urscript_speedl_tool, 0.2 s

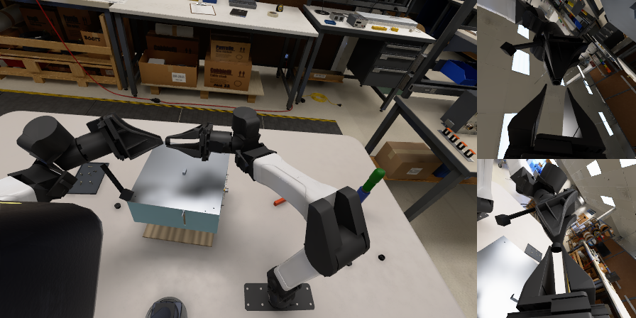R -114 394 430, -100 5 4, -2 -88 48, 18. L -147 392 424, 86 -22 47, -32 48 82, 34. Camera 1497, 9 71 70, 99 -12 0

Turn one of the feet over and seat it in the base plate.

speedl(in_tool([0.000, 0.000, 0.000, 0.00, 0.00, 0.00]), a=5) # right
rq_move(200) # right
speedl(in_tool([0.022, -0.005, 0.028, 0.00, 0.01, -0.01]), a=5) # left
rq_move(139) # left
